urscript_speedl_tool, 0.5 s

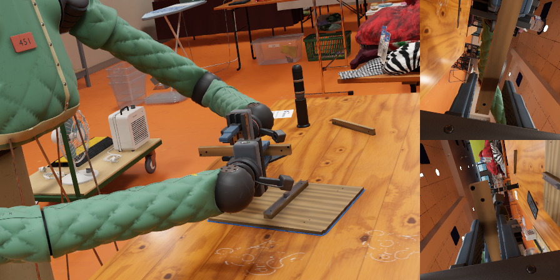R 53 425 1278, 38 0 92, 0 100 0, 20. L -29 425 1341, -40 0 -92, 0 -100 -1, 35. Camera 635, -4 29 96, 99 15 0

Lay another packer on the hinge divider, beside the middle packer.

speedl(in_tool([-0.001, -0.001, -0.001, 0.00, 0.00, 0.00]), a=5) # right
rq_move(255) # right
speedl(in_tool([0.001, 0.002, 0.019, 0.00, 0.00, 0.00]), a=5) # left
rq_move(174) # left
